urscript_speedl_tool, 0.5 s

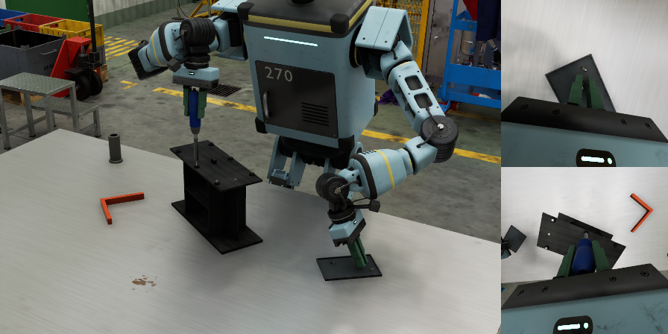R -142 617 1648, -6 99 -12, -91 0 41, 29. L 290 939 1443, 39 90 -20, -47 0 -88, 10. Base. Camera 966, 0 42 91, 100 -1 0

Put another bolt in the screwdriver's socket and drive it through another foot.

speedl(in_tool([0.000, 0.000, 0.006, 0.00, 0.00, 0.00]), a=5) # right
rq_move(254) # right
speedl(in_tool([0.000, 0.000, 0.000, 0.00, 0.00, 0.00]), a=5) # left
rq_move(232) # left
set_base([0.000, 0.000, 0.000])
